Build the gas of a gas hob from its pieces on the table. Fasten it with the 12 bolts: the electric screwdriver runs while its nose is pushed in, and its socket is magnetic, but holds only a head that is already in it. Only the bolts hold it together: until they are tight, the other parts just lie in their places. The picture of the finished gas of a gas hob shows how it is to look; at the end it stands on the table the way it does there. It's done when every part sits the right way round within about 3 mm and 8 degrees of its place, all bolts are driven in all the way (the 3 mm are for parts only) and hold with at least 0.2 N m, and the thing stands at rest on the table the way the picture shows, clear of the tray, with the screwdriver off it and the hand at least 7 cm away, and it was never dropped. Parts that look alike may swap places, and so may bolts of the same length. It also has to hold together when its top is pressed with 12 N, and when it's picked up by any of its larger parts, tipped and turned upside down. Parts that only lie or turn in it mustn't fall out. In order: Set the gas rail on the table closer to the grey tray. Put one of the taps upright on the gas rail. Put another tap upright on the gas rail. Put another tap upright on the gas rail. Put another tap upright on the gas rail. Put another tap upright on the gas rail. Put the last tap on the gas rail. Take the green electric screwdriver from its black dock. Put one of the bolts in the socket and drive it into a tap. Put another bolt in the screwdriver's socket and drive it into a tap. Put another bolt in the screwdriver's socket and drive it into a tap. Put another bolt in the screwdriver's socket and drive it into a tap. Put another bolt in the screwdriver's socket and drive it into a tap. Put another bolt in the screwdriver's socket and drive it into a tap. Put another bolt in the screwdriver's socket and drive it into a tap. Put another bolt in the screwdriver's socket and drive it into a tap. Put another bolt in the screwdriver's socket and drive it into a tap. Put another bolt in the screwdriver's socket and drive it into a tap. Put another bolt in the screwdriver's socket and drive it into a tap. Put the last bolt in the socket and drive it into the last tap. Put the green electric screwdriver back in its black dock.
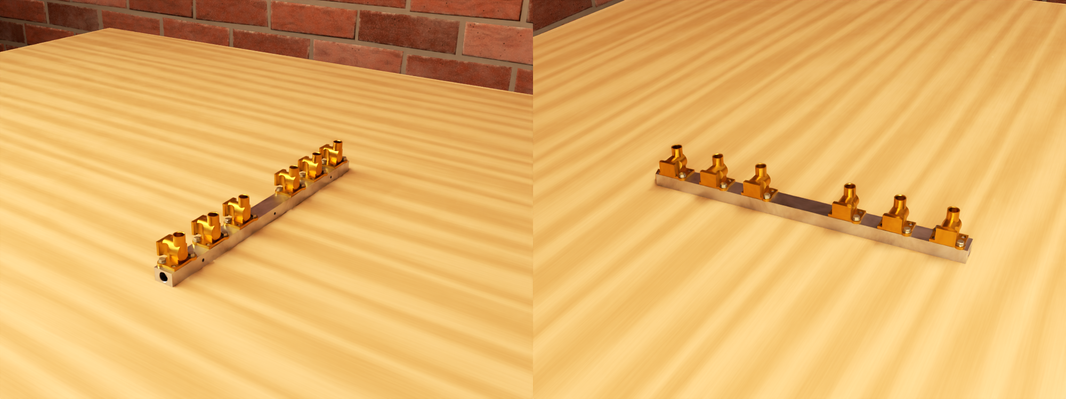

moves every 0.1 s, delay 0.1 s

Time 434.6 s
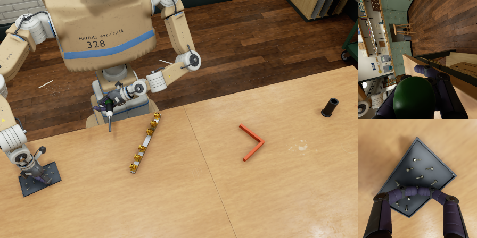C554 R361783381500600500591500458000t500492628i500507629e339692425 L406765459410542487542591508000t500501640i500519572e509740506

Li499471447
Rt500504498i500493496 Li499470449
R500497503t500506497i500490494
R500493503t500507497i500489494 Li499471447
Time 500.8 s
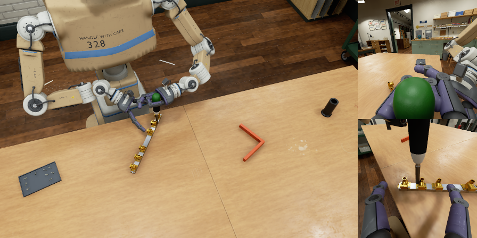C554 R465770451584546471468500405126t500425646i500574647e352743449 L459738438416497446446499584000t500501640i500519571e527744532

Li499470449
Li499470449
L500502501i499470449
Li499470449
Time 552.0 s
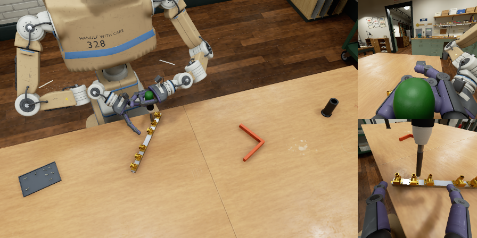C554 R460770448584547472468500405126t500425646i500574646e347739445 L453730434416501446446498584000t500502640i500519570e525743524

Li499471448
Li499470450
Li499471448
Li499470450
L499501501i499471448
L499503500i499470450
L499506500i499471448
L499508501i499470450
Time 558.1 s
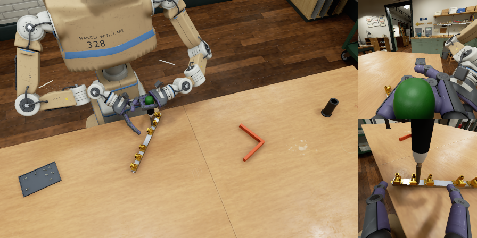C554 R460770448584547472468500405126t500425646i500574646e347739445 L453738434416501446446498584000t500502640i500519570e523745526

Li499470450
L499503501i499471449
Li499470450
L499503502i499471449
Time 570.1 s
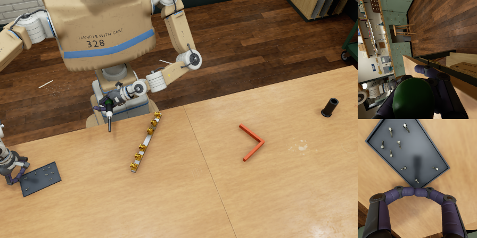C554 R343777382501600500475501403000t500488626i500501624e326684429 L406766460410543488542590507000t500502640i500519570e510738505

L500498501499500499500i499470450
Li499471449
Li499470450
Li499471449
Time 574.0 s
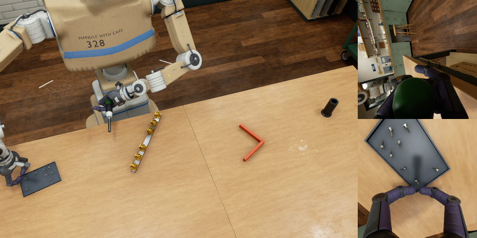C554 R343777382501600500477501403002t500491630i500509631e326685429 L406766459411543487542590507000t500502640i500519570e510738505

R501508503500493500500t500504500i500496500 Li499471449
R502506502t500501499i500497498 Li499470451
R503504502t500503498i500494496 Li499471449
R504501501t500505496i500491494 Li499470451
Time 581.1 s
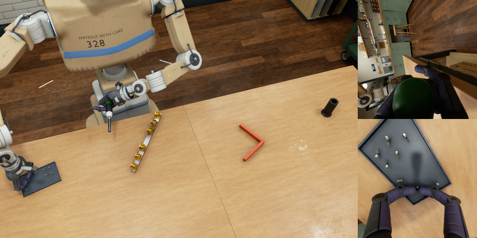C554 R348783380501600501482501402002t500490628i500509629e332689427 L406766459411543487542590507000t500502640i500519570e510738505

R501499502t500502500 Li499470451
Rt500503500 Li498471450
Ri500495498 Li499470451
R501500502t500503499 Li498471450
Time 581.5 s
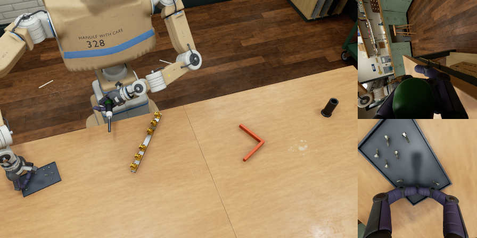C554 R348783380501600501482501402000t500492628i500506628e332689427 L406765459411543487542590507000t500502640i500519570e510738505

Rt500503499 Li499470451
Li498471450
Li499470451
Li498471450
Li499470451
Li498471450
Li499470451
Li498471450
Re500523501 Li499470451
Ri500494497 Li498471450
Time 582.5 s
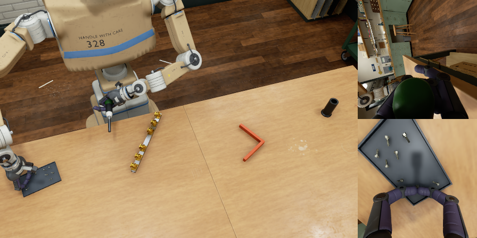C554 R348783380501600501482501402000t500492628i500507628e333689427 L406766459411543487542590507000t500502640i500519570e510738505

R498500504t500505498i500492496 Li499470451
R499496502t500507496i500488493 Li498471450
R499492503 Li499470451
R500490503t500507496e501492499 Li498471450
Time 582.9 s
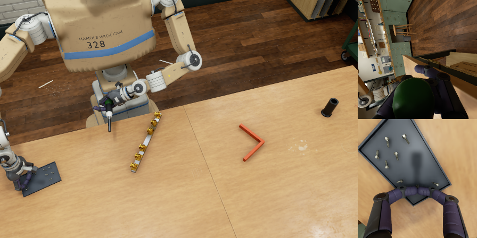C554 R348782380501600501482501402000t500493628i500506629e332694427 L406765459411543487542590507000t500502640i500519570e510739505

R503488503500498500500 Li499470451
R512485505499493500500i500488492 Li498471450
R522484509500487500500e505485498 Li499470451
R534484513500478500500e512481496 Li498471450e500498500
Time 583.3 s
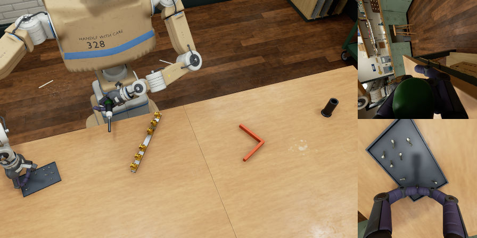C554 R350778380501600500486500401000t500493629i500506629e331690427 L406765459410543487542590507000t500502640i500519569e510739505

R542485516500472501500 Li499470451
R548486517500469500500 Li498471450
R549490520501467500500 Li499470451
R550487518501467500500e529489494 Li498471450
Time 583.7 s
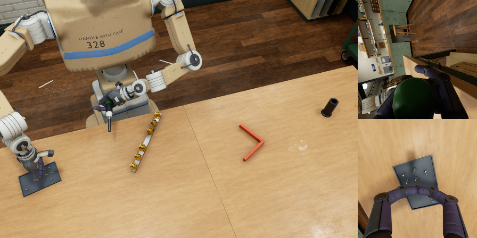C554 R366773386500600500522500403000t500493629i500506629e336684426 L406766460410543487542590507000t500502640i500519569e510739505

R550487518500468500500 Li499470451e500498500
R550487519500467500500 Li498471450
R551486518500467499500 Li499470451
R550490519501467500500 Li498471450
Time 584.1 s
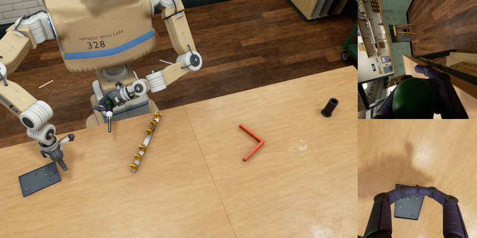C554 R386768392500600500564500423000t500493629i500506629e348678424 L406765459410543487542591507000t500502640i500519569e510738505

R551487517500467500500 Li499470451
R550488517500468499500 Li498471450
R550488518500467499500 Li499470451
R548488518500468500500 Li498471450
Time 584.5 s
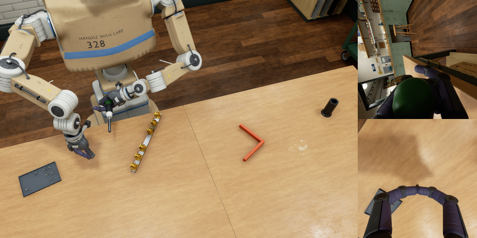C554 R407764399500600501592501461000t500493629i500506629e364675425 L406766459410543487542590507000t500502640i500519569e510739505

R546488517500470500500 Li499470451
R539490517500474499500 Li498471450
R529492516500480499500t500505498i500490494 Li499470451
R516495513500489500500t500503499i500493496 L500498501i498471450
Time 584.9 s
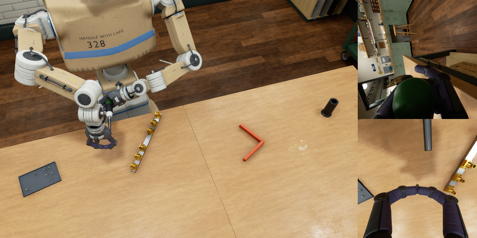C554 R426760406500600501600500503000t500493629i500506629e380672429 L406765459410543487542590507000t500502640i500519569e510739505

R506497509500495500500t500501500i500495497 L500498500i499470451
L501498496i498471450
L501498491i498470451
L502498484i498471450
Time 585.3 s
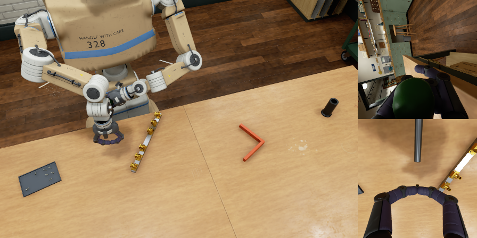C554 R430759409499600501599500514000t500493629i500506630e384672431 L406765459410543487542590507000t500502640i500519569e510738504

Rt500502499i500494496 L503499481i498470451
Rt500503499i500493495 L503499483i498471450
Rt500504499i500492495 L502498489i498470451
Rt500504498i500491494 L501498495i498471450
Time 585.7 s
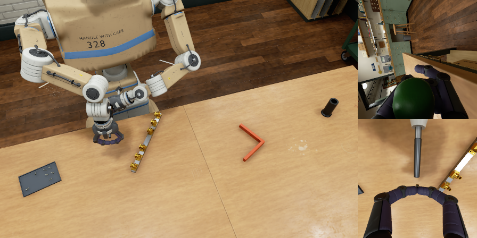C554 R430759409500600501599500514000t500493629i500506630e384672431 L407766452410543488542590507000t500502640i500519569e508735501

L501498499499499499500i498470451
Rt500505497i500490492 Li498471450
Ri500489492 Li498470451
Rt500506497i500488491 Li498471450
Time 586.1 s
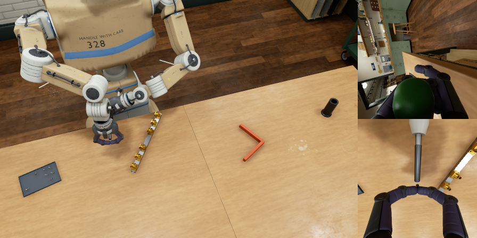C554 R430759409500600501599500514000t500493629i500506630e384672431 L407765450411543487542590507000t500502640i500519569e507735500

Ri500487491 Li498470451
Rt500507496i500487490 Li498471450
Ri500486490 Li498470451
Li498471450
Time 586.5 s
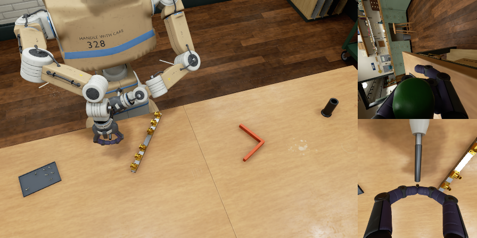C554 R430759409500600501599500514000t500493629i500506630e384672431 L407765450411543487542590507000t500502640i500519569e507735500

Li498470451
Li498471450
Ri500486489 Li498470451
Li498471450
Li498470451
Li498471450
Li498470451
Li498471450
Li498470451
Li498471450
Li498470451
Li498471450
Li498470451
Li498471450
Li498470451
Li498471450
Li498470451
Rt500508495i500483486 L500499500i498471450
Rt500509495 L500499499i498470451
L500499498i498471450
Rt500507496i500485488 L500499497i498470451
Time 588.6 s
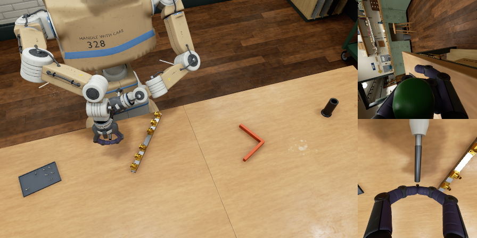C554 R430759409500600501599500514000t500493629i500506630e384672431 L407766450411543487542590507000t500502640i500519569e507735500

Rt500504498i500489491 L501499496i498471450
Rt500502500i500492494 L501498496i498470451
Rt500501500i500494496 L501498495i498471450
L501498494i498470451
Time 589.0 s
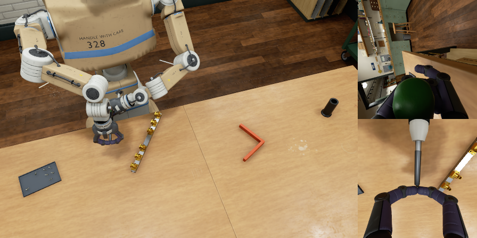C554 R430759409500600501599500514000t500493629i500506630e384672431 L407766448411543487542590507000t500502640i500519569e506734499

Ri500493495 L501498495i498471450
Rt500502499i500492494 L502498495i498470451
R500499504t500503498i500491493 L502498495i498471450
Rt500504498 Li498470451
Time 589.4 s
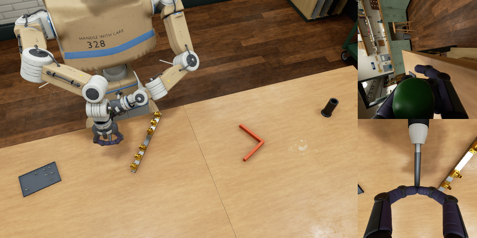C554 R430759408500600501599500514000t500493630i500506630e384672431 L407766446411543486542590507000t500502640i500519569e506734498

Ri500490492 Li498471450
Rt500505498i500489492 Li498470451
Rt500506497 L501497500i498471450
Ri500494498 L501498502i498470451
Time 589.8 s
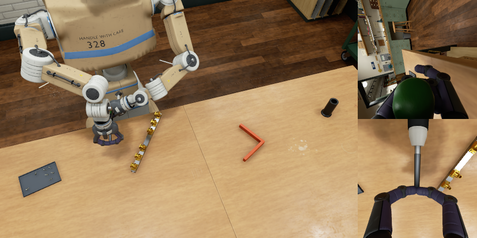C554 R430759408500600501599500514000t500493630i500504628e384672431 L407766446411543485542590507000t500502640i500519569e506734498

Rt500506496i500493497 L500498503i498471450
Rt500506496i500492496 L500498503i498470451
Rt500506496i500491495 L500498503i498471450
Rt500506496i500490494 Li498470451
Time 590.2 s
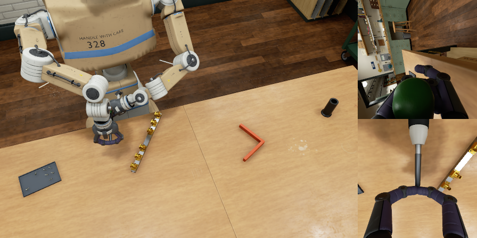C554 R430759409500600501599500514000t500494629i500504629e384672431 L407766447411543485542590507000t500502640i500519569e506734499

Rt500507496 Li498471450
Ri500489493 Li498470451
Rt500508495i500488492 Li498471450
Ri500487492 Li498470451
Rt500509494i500487491 Li498471450
Ri500486490 Li498470451
Rt500510494i500485490 Li498471450
Rt500510493i500485489 Li498470451
Li498471450
Ri500484489 Li498470451
Li498471450
Li498470451
Rt500510493 Li498471450
Li498470451
Li498471450
Li498470451
Li498471450
Li498470451
Li498471450
Li498470451
Li498471450
Li498470451
Li498471450
Li498470451
Li498471450
Li498470451
Li498471450
Li498470451
Li498471450
Li498470451
Li498471450
Li498470451
Li498471450
Li498470451
Li498471450
Li498470451
Li498471450
Ri500485490 Li498470451
Rt500502496i500494494 Li498471450
Rt500491501i500507499 Li498470451
Rt500486502i500514501 Li498471450
